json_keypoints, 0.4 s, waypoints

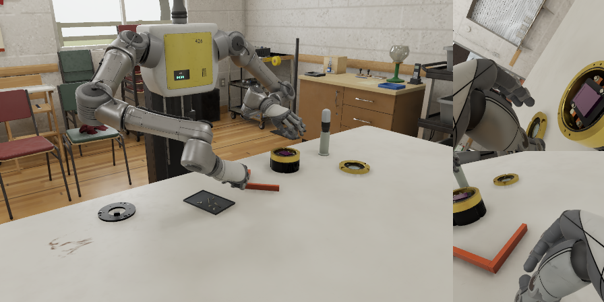R 570 -101 64, -54 36 -76, 58 81 -3, 0, tips 18 39 122, 19 61 124, 7 47 81, -11 44 72. L 445 276 119, 41 37 -83, -91 12 -40, 53, tips 14 -26 135, 24 -89 138, 7 -100 136, -11 -103 131. Base. Camera 1480 -739 583, -78 52 -35, 56 83 -2
{"right": {"points": [635.3, -144.1, 154.7, 564.2, -108.6, 64.2, 575.9, -92.4, 63.6], "thumb": [17.8, 39.3, 122.3], "index": [19.2, 61.4, 124.2], "middle": [6.6, 46.7, 80.6], "ring": [-10.6, 43.5, 71.5]}, "left": {"points": [396.1, 231.4, 218.9, 412.3, 280.3, 104.7, 478.4, 271.9, 133.5], "thumb": [14.5, -26.2, 135.2], "index": [23.9, -89.4, 137.9], "middle": [6.7, -100.5, 136.2], "ring": [-11.0, -103.2, 131.0]}, "base": [0.0, 0.0, 0.000]}

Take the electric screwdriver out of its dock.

{"right": {"points": [598.6, -202.5, 149.4, 554.8, -186.6, 38.3, 565.5, -169.7, 38.4], "thumb": [18.0, 39.0, 122.7], "index": [18.9, 61.7, 124.4], "middle": [6.6, 46.7, 80.7], "ring": [-10.6, 43.5, 71.8]}, "left": {"points": [345.3, 273.6, 184.7, 394.5, 360.7, 106.3, 456.6, 319.3, 143.9], "thumb": [12.0, -11.7, 133.7], "index": [24.7, -89.3, 135.4], "middle": [6.7, -89.8, 135.0], "ring": [-11.0, -90.6, 131.0]}, "base": [0.0, 0.2, 0.000]}
